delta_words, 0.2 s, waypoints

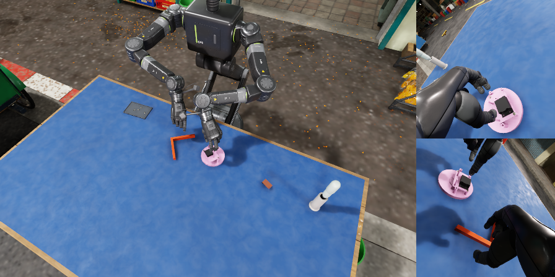R -136 977 798, 0 100 0, 13 0 -99, 32, tips 15 14 124, 15 79 125, 6 43 74, -10 40 66, -21 39 59. L -1 955 657, 0 100 -3, -46 3 89, 41, tips 15 -19 124, 24 -75 125, 6 -75 125, -10 -40 66, -21 -39 59. Base. Camera 1065, -1 81 59, 100 1 0

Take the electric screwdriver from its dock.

R right 0 open 1t500500500i500500500m500500499r500500499l500500500 L left 1 up 15 tipaway 0 close 1t500500500i500501500m500501500r500500500l500500500 B500500500
